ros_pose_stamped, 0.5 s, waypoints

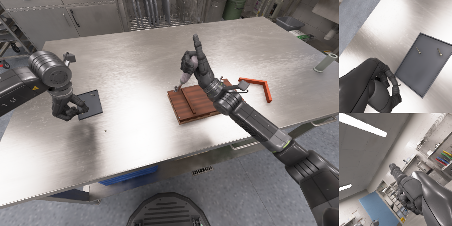R 536 -50 241, 2 97 25, 89 -14 44, 0, tips 66 95 80, 22 34 67, 5 30 60, -11 28 56, -27 36 70. L 493 307 38, -1 -36 -93, -2 -93 36, 0, tips 17 -38 107, 19 -51 108, 7 -43 71, -9 -40 63, -21 -39 57. Base. Camera 158 -5 490, 58 -5 -82, -6 -100 1
right_pose: {position: {x: 0.5360, y: -0.0500, z: 0.2408}, orientation: {x: -0.325, y: -0.518, z: -0.680, w: 0.405}}
right_gripper: {position: 0.0000}
right_thumb: {thumb_x: 0.0658, thumb_y: 0.0948, thumb_z: 0.0799}
right_index: {index_x: 0.0220, index_y: 0.0345, index_z: 0.0668}
right_middle: {middle_x: 0.0053, middle_y: 0.0304, middle_z: 0.0602}
right_ring: {ring_x: -0.0114, ring_y: 0.0282, ring_z: 0.0564}
right_little: {little_x: -0.0269, little_y: 0.0360, little_z: 0.0696}
left_pose: {position: {x: 0.4929, y: 0.3070, z: 0.0384}, orientation: {x: 0.983, y: -0.010, z: -0.004, w: 0.185}}
left_gripper: {position: 0.0000}
left_thumb: {thumb_x: 0.0171, thumb_y: -0.0382, thumb_z: 0.1065}
left_index: {index_x: 0.0191, index_y: -0.0512, index_z: 0.1081}
left_middle: {middle_x: 0.0066, middle_y: -0.0434, middle_z: 0.0711}
left_ring: {ring_x: -0.0095, ring_y: -0.0403, ring_z: 0.0633}
left_little: {little_x: -0.0212, little_y: -0.0392, little_z: 0.0571}
base: {forward: 0.0000, left: 0.0000, turn_left: 0.000}

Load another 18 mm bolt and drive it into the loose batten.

right_pose: {position: {x: 0.5388, y: -0.0010, z: 0.2958}, orientation: {x: -0.331, y: -0.517, z: -0.630, w: 0.476}}
right_thumb: {thumb_x: 0.0647, thumb_y: 0.0962, thumb_z: 0.0795}
right_index: {index_x: 0.0225, index_y: 0.0367, index_z: 0.0617}
right_middle: {middle_x: 0.0051, middle_y: 0.0358, middle_z: 0.0573}
right_ring: {ring_x: -0.0119, ring_y: 0.0313, ring_z: 0.0518}
right_little: {little_x: -0.0272, little_y: 0.0375, little_z: 0.0666}
left_pose: {position: {x: 0.4767, y: 0.2885, z: 0.0448}, orientation: {x: 0.947, y: 0.161, z: -0.038, w: 0.274}}
left_gripper: {position: 0.0005}
left_thumb: {thumb_x: 0.0173, thumb_y: -0.0386, thumb_z: 0.1062}
left_index: {index_x: 0.0189, index_y: -0.0505, index_z: 0.1077}
left_middle: {middle_x: 0.0065, middle_y: -0.0433, middle_z: 0.0709}
left_ring: {ring_x: -0.0095, ring_y: -0.0404, ring_z: 0.0637}
left_little: {little_x: -0.0210, little_y: -0.0392, little_z: 0.0574}
base: {forward: 0.0000, left: 0.0004, turn_left: 0.000}
